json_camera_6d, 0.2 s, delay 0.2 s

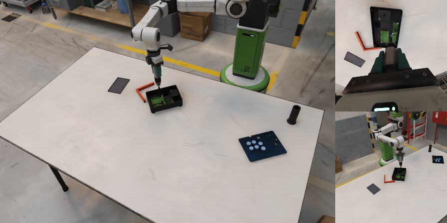R -58 -211 1414, 8 69 72, 50 60 -63, 33. Base. Camera 1897, -9 -68 -73
{"arm": {"position": [-0.058, -0.211, 1.414], "rotation": [0.864, -0.411, 0.291, 0.496, 0.602, -0.626], "gripper": 0.033}, "base": [0.000, 0.000, 0.000]}

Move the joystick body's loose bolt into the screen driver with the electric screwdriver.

{"arm": {"position": [-0.055, -0.201, 1.423], "rotation": [0.864, -0.411, 0.291, 0.496, 0.602, -0.626], "gripper": 0.000}, "base": [0.000, 0.000, 0.000]}
